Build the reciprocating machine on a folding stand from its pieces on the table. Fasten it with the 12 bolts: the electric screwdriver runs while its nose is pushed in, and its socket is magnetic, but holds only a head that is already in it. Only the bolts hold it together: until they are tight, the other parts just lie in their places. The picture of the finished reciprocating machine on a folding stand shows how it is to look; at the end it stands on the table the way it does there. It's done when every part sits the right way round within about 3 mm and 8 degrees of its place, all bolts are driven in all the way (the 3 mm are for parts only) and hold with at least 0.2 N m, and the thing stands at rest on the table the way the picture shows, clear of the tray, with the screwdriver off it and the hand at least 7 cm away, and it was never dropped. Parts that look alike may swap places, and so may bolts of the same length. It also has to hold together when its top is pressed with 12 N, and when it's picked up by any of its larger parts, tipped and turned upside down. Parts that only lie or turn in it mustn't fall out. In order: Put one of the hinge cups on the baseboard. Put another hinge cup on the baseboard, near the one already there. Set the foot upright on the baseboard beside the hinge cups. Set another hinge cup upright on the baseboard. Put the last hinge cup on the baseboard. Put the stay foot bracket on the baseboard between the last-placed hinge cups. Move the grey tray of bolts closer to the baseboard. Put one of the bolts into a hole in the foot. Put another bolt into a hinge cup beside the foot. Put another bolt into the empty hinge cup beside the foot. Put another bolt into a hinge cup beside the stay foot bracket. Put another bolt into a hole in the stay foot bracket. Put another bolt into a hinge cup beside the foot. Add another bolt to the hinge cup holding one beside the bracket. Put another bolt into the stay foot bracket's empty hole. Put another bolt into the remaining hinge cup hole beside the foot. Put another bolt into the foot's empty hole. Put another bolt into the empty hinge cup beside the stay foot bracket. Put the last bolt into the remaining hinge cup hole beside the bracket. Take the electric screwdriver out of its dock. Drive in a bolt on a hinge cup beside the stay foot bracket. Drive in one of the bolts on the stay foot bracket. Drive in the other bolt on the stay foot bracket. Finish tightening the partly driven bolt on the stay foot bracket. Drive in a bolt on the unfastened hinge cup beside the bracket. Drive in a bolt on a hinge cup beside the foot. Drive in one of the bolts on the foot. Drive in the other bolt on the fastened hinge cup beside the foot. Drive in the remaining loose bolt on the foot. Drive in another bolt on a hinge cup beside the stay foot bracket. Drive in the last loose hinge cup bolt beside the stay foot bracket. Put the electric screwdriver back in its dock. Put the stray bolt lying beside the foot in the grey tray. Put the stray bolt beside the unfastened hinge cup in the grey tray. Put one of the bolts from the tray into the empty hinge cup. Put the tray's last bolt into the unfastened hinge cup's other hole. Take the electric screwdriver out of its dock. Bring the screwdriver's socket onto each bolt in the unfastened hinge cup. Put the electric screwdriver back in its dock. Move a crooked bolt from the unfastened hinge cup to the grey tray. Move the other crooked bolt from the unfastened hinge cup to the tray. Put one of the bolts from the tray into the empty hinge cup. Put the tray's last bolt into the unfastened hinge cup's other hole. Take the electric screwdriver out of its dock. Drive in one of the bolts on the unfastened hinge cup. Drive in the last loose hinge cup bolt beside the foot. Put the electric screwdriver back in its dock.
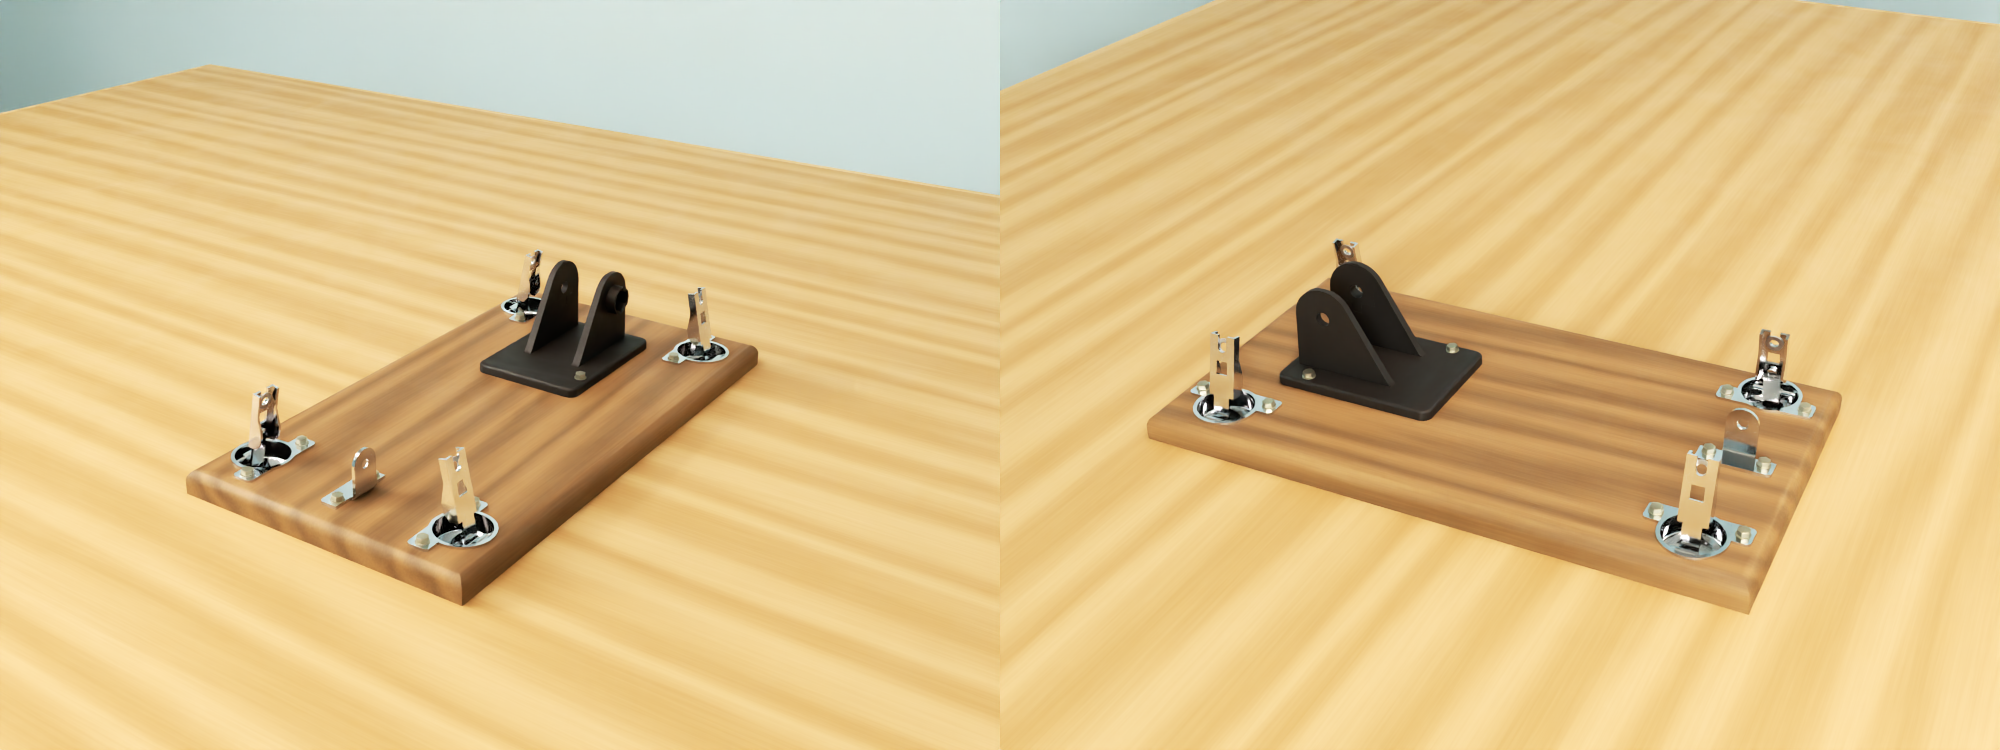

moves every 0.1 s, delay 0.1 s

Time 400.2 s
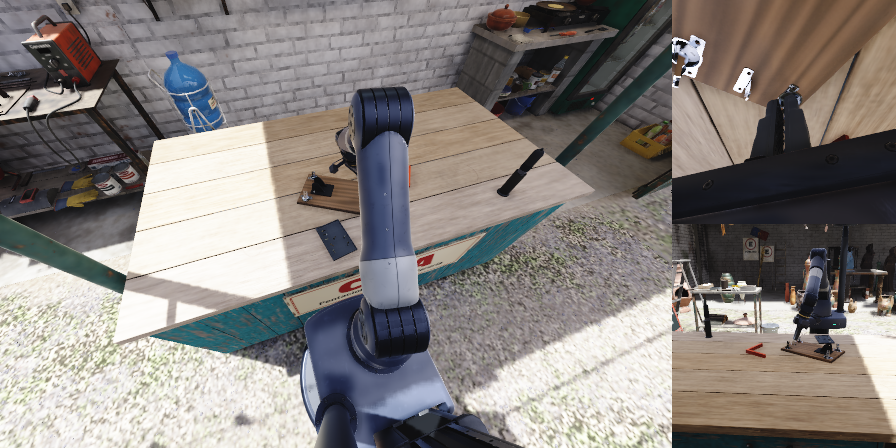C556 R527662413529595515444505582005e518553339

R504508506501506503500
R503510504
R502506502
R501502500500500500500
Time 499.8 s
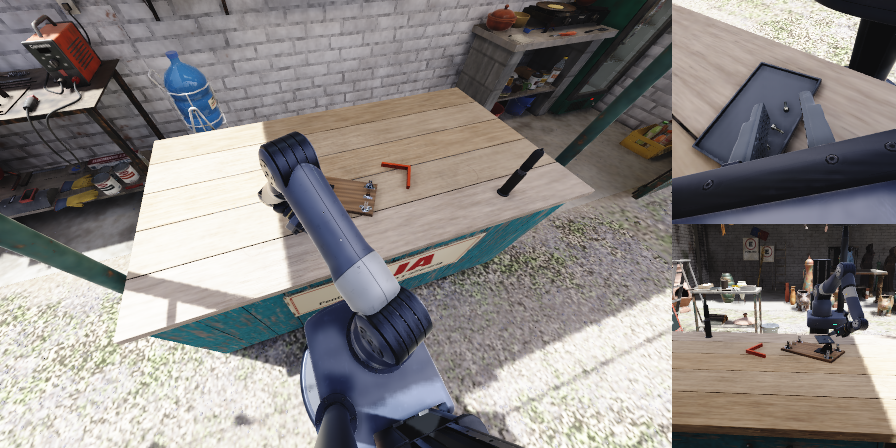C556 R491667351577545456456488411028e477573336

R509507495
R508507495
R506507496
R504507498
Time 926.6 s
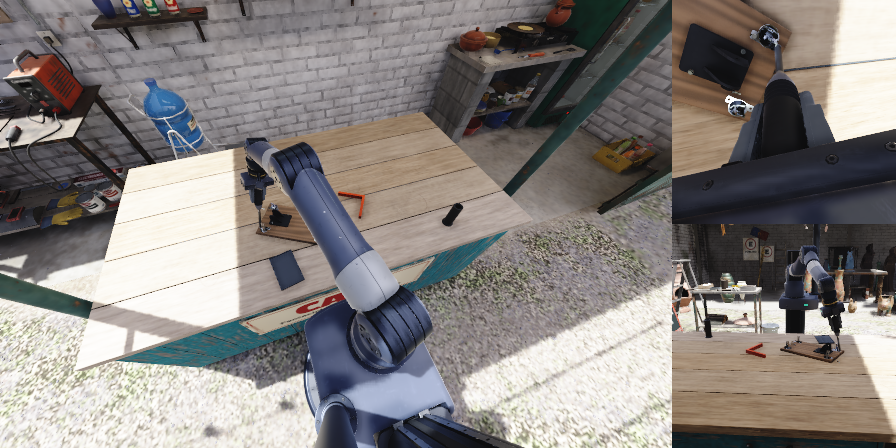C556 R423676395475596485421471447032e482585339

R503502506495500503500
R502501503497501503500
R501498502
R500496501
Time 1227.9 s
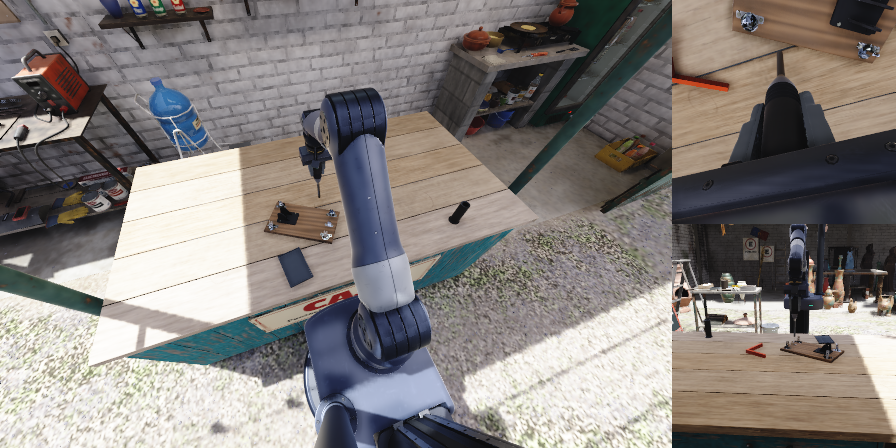C556 R474653410495599514406500465033e504553332

R449507503501490501500
R450507504501490501500
R453507503500492500500
R455507503500493500500
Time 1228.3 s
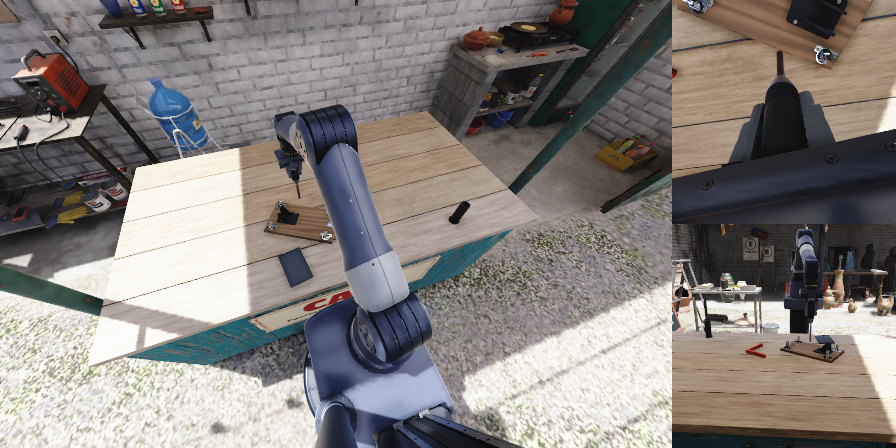C556 R452657411493599513413500451033e493562334

R464506503500494501500
R471505502500496501500
R480505501
R487504500
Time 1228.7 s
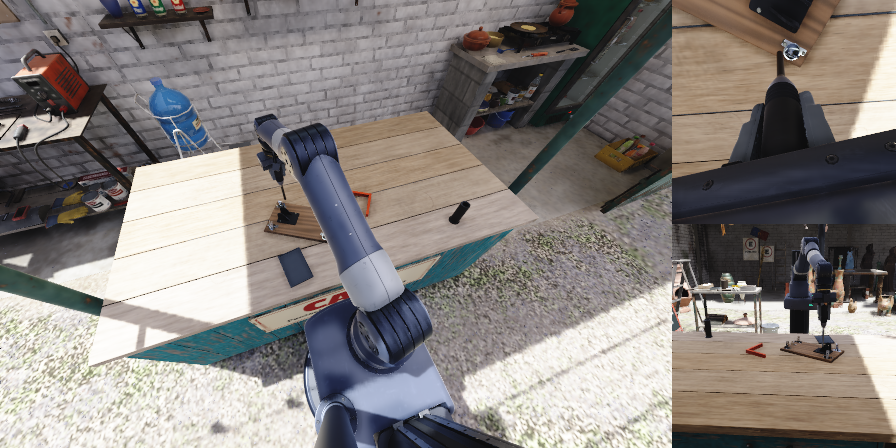C556 R436660412492599512417500445033e485572337

R494501499
R499499499
hold
hold
hold
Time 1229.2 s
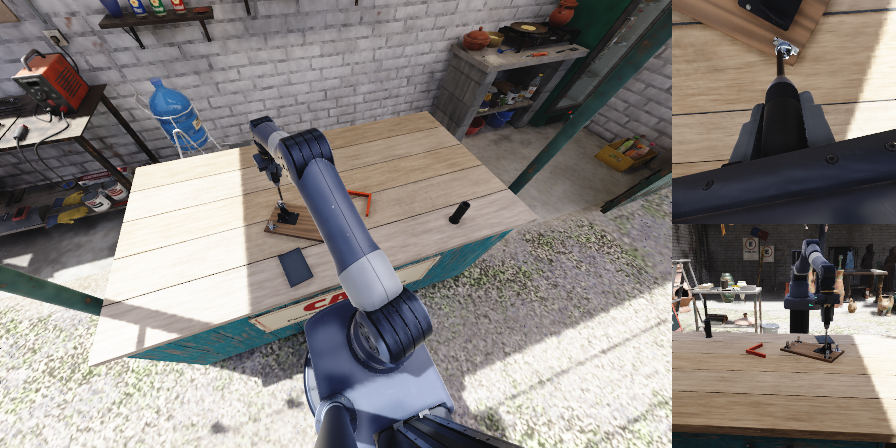C556 R434661412492599512417500445033e482575337

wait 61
R502501498
R504505496
R504508495
R502510497
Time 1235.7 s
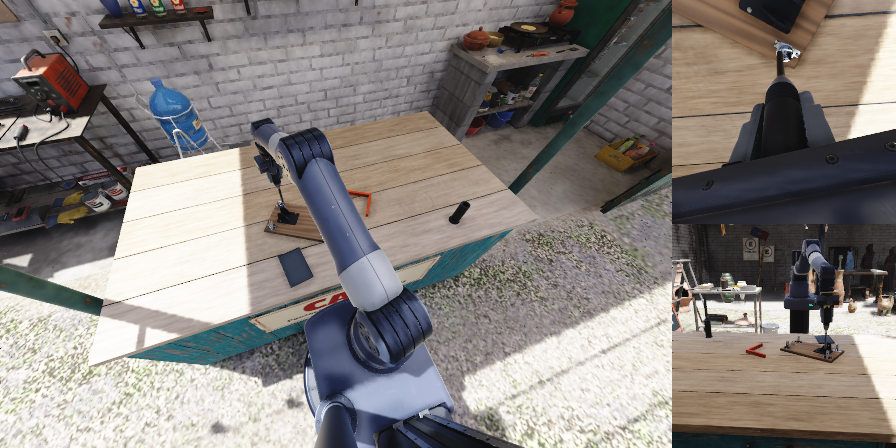C556 R435663411492599512417500445033e482575337

R501510499
R501509500
R501507499
R501506499
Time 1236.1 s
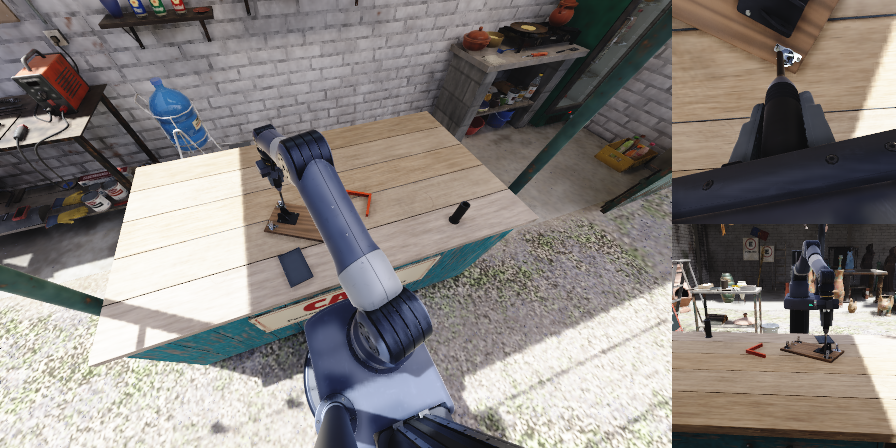C556 R435668411492599512417500445033e482576338

R501504499
R501502499
R502501499
R502501499
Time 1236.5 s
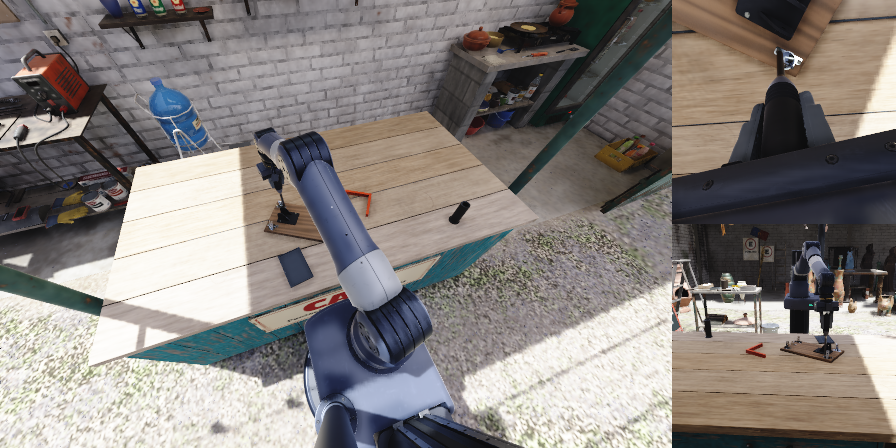C556 R435671411492599512417500445033e482578338

hold
R501500500
R501501500
R501501499
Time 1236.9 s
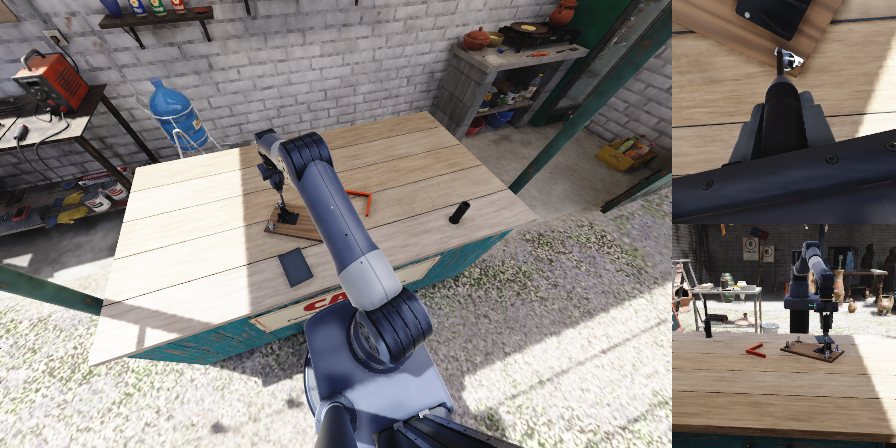C556 R435671411492599512417500445033e482578339

R501503499
R501504499
R501504499
R501504499
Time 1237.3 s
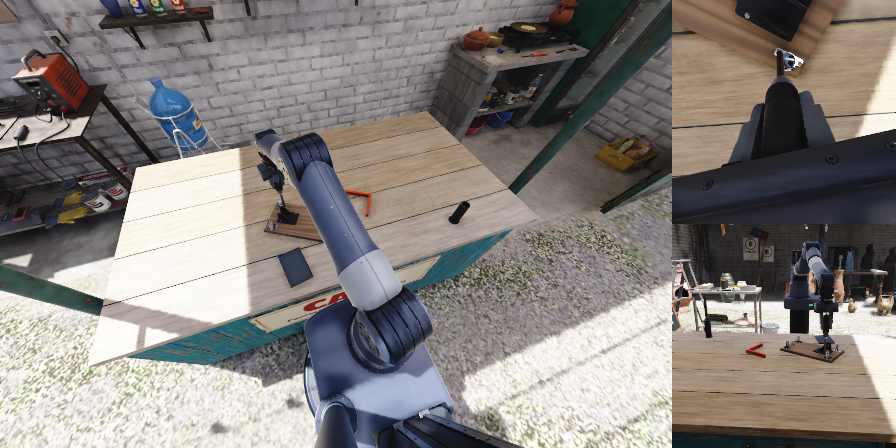C556 R435672411492599512417500445033e481579339

R501505499
hold
R501505497
hold
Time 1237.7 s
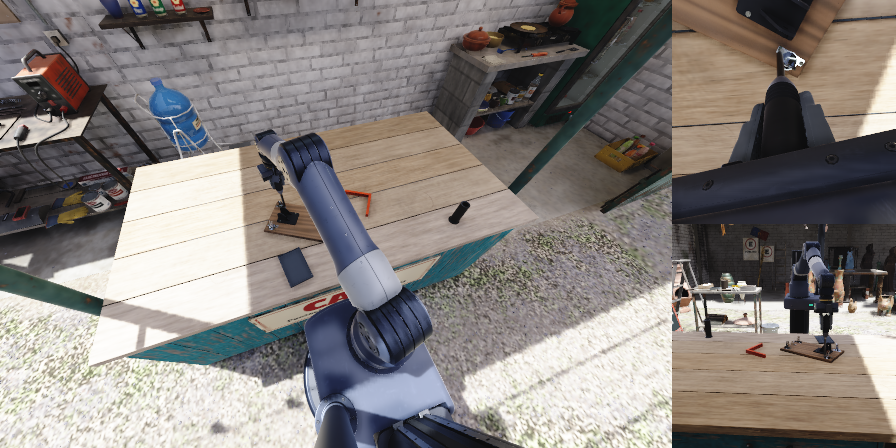C556 R434672411492599513417500445032e481579339

hold
hold
hold
R502503500502499499500
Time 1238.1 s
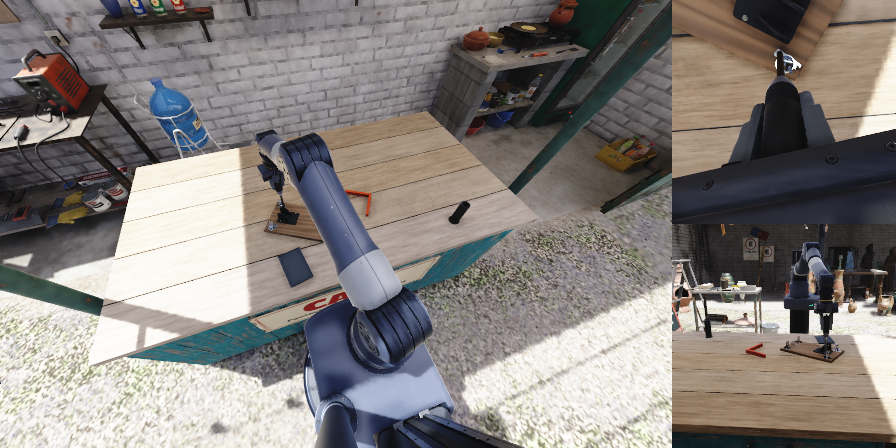C556 R434673411491599511417498445032e482579339

hold
hold
R503502501
hold
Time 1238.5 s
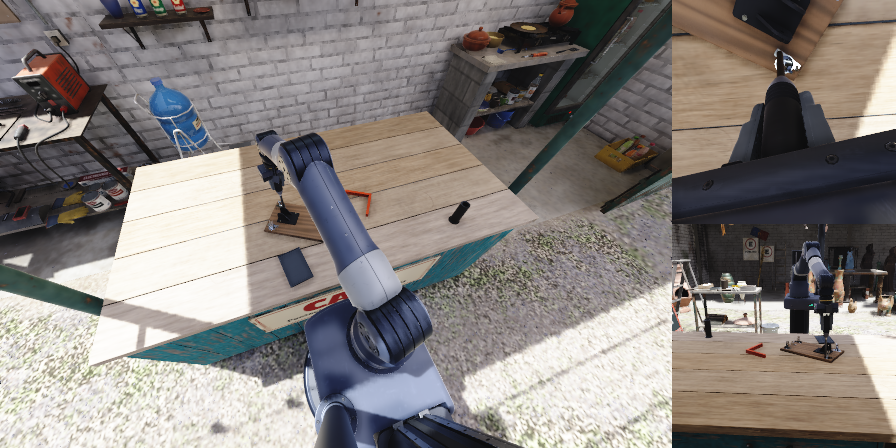C556 R434673411490599511417498444032e482579339

hold
hold
hold
hold
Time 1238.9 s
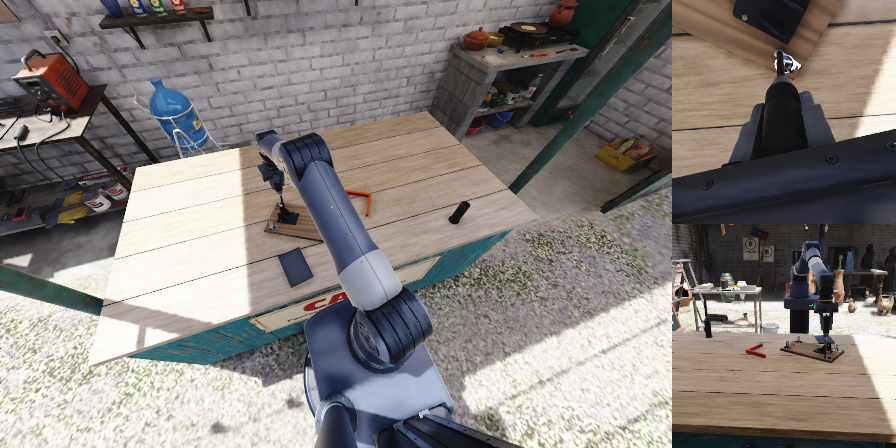C556 R434672411490599511417498444032e482579339

hold
hold
R502502500
R500500500
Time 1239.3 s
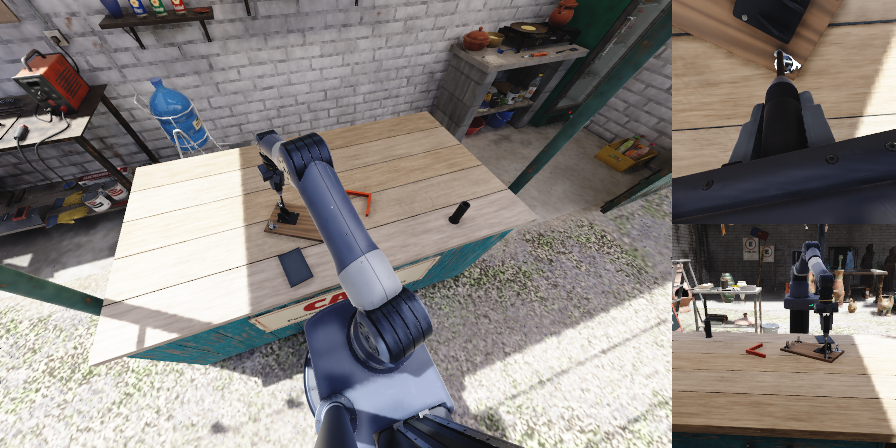C556 R434672411490599511417498444032e482579339

R500498499
R500497500
R501495500
R501493500
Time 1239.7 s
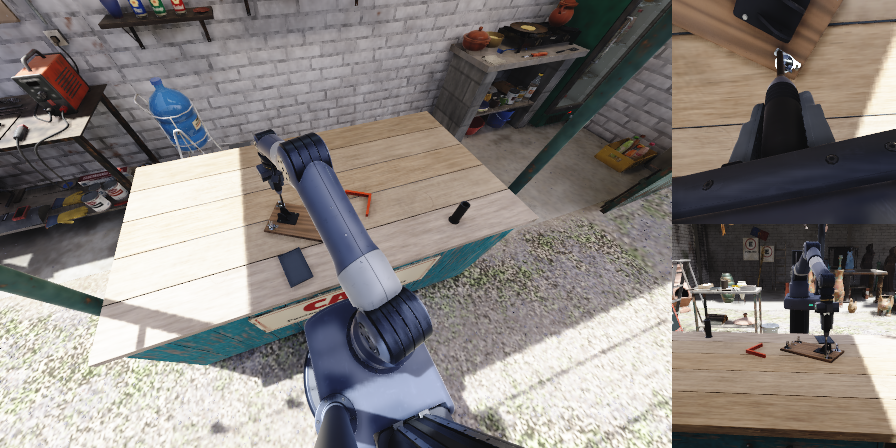C556 R434672410492599512417500444032e481578339

R501490499
R501487500
R501484501
R501483502
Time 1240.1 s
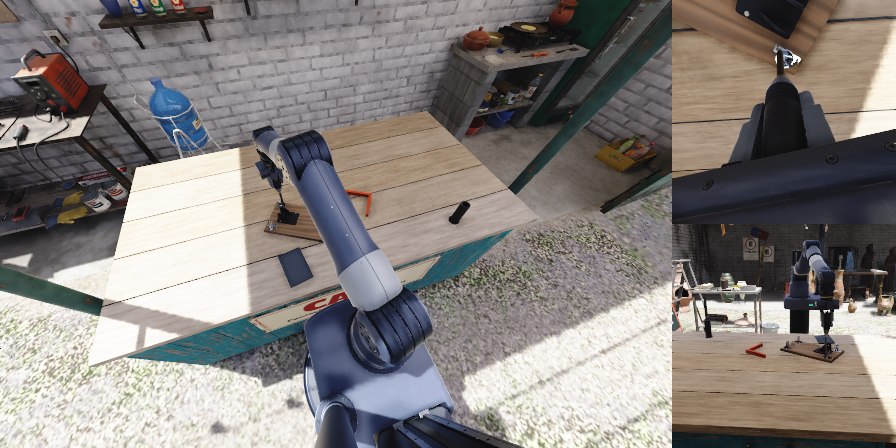C556 R434668411492599513417500444032e482577338

R501483502499500499500
R502486501
R501491501
hold
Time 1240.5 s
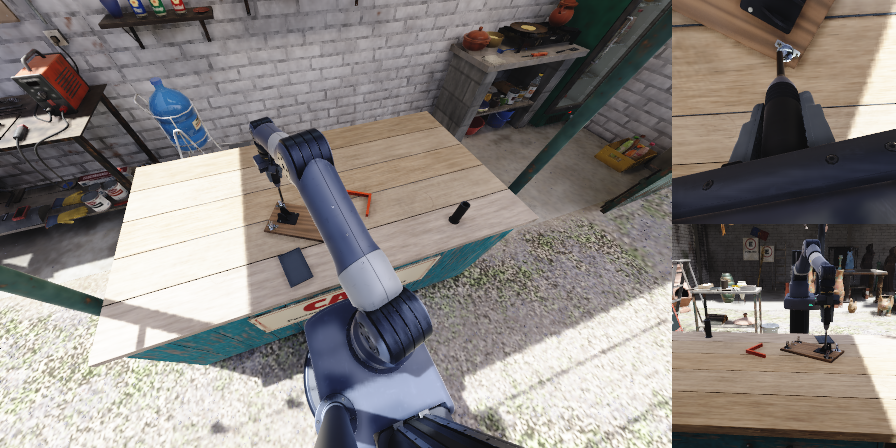C556 R434662412493599512417501444032e482575337

hold
hold
hold
hold
